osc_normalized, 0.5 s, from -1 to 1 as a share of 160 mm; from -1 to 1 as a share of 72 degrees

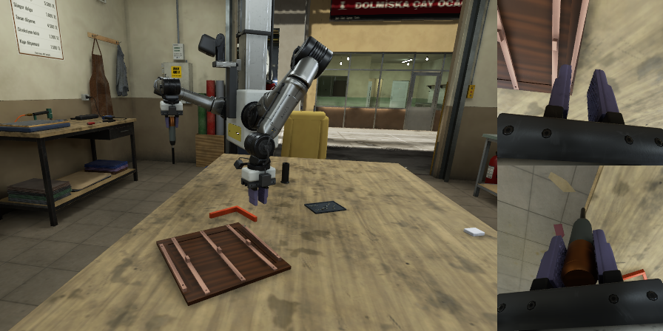R 391 -10 1082, 0 -21 -98, -100 0 0, 30. L 199 589 907, 0 0 -100, -99 -15 0, 22. Base. Camera 530 1365 1235, -35 -90 -25, -94 35 2

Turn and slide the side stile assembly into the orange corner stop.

[-0.002, 0.002, -0.004, 0.000, 0.000, 0.000, 1.00, 0.000, 0.000, 0.000, 0.000, 0.000, 0.000, 0.53, -0.025, 0.016, 0.083]
